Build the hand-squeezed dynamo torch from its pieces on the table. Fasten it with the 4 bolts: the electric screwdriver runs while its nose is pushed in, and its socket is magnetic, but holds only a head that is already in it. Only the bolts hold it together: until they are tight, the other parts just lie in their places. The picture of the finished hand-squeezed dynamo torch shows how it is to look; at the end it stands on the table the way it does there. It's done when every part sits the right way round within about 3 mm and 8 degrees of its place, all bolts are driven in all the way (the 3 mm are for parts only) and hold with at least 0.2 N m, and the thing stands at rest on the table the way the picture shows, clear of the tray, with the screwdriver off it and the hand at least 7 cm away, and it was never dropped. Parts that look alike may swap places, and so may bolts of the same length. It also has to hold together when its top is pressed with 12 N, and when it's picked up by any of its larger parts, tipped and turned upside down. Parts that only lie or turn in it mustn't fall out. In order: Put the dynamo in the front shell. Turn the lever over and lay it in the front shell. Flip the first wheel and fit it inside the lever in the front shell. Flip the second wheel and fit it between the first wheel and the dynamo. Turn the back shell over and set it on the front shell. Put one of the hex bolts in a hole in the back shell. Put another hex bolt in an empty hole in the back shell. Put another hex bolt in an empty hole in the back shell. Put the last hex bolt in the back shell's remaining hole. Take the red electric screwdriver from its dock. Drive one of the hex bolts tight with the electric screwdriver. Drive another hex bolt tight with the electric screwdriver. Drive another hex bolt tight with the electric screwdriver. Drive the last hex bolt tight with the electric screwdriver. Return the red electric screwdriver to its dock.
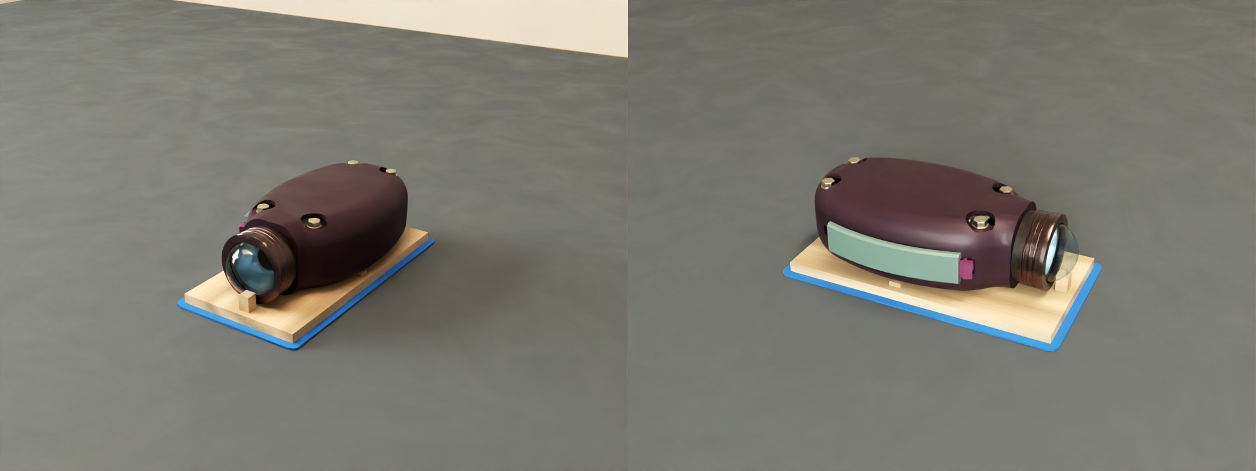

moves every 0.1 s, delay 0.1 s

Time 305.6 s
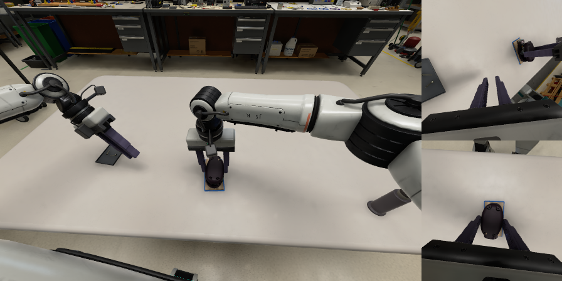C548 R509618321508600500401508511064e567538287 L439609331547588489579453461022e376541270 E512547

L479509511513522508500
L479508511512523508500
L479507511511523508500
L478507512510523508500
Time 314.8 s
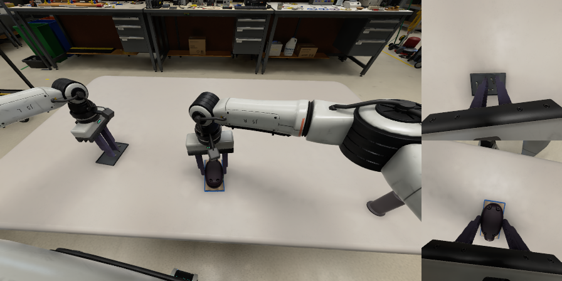C548 R508621322508600500400508499064e566540287 L408625346501600500493500400022e381544278 E512547

hold
R500500499
R500500499
R500500500
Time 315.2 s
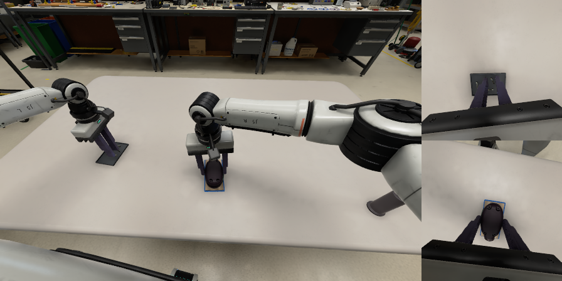C548 R508621322508600500400508499064e566540287 L408625346501600500493500400022e381544278 E512547

hold
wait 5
R500501499
R500501500
hold
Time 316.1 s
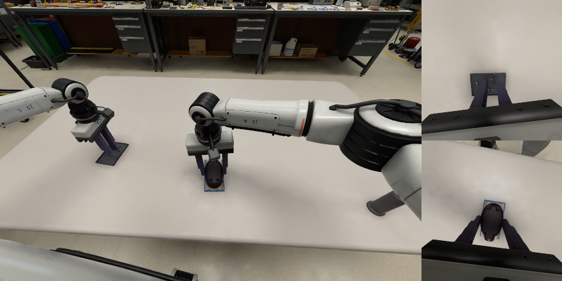C548 R508621322508600500400508499064e566540287 L408625346501600500493500400022e381544278 E512547

hold
hold
hold
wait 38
R500500500502499500500
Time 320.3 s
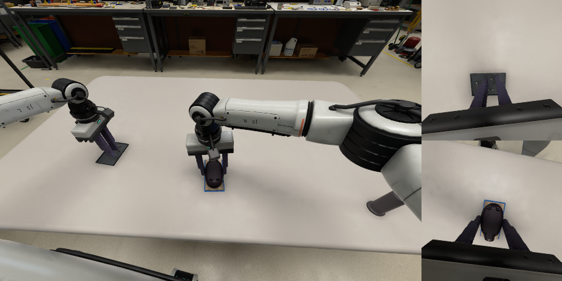C548 R508621322508600500400508499064e566540287 L408625346501600500493500400022e381544278 E512547

R500499501503499500500
hold
R500500500
hold
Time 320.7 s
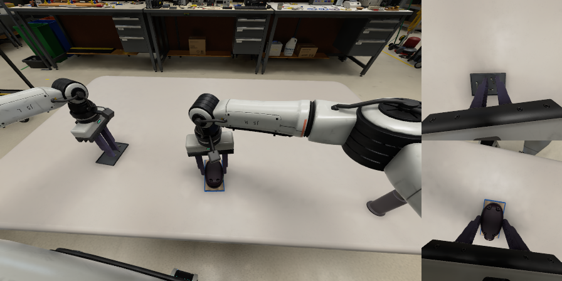C548 R508621322508600503400508499064e567540287 L408625346501600500493500400022e381544278 E512547

R499501500
R500500500
hold
R500500500
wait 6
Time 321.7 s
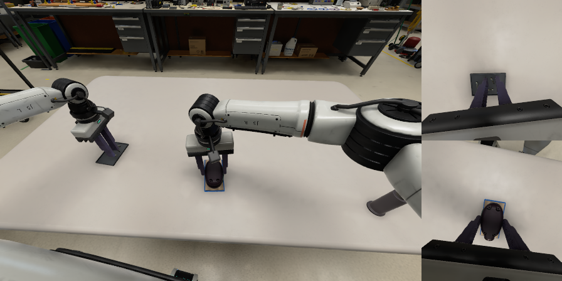C548 R508621322508600503400508499064e567540287 L408625346501600500493500400022e381544278 E512547

hold
R500501500
hold
R500500500
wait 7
R500501500
hold
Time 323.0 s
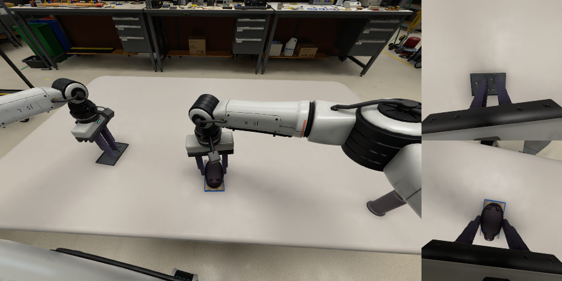C548 R508622322508600503400508499064e567540287 L408625346501600500493500400022e381544278 E512547

hold
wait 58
R500501500501500500500
R500502500
R500502500
